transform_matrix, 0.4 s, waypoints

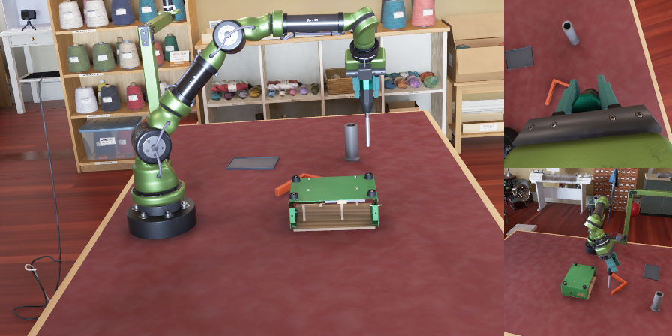R 527 182 262, 6 49 -87, 99 -12 0, 36. Camera 380 -1506 680, -9 94 -34, 99 7 -8
matrix: 0.099 0.993 0.060 0.527 0.863 -0.115 0.491 0.182 0.495 0.003 -0.869 0.262; gripper: 0.036

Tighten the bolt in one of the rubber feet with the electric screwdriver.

matrix: 0.030 0.999 0.013 0.519 0.868 -0.032 0.496 0.089 0.496 -0.004 -0.868 0.263; gripper: 0.026
